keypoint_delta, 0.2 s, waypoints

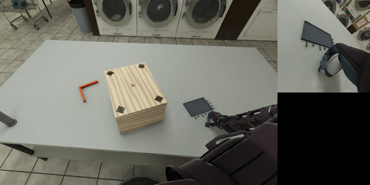R 393 686 329, 0 100 1, 23 -1 97, 2, tips 15 29 91, 16 50 92, 6 36 62, -9 34 56, -18 33 50. Base. Head -26 51. Camera 687, 0 78 62, 100 0 0

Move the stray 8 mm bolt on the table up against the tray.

R500503501501500503499500494t500500500i500500500m500500500r500500500l500500500 B500500500 E501500
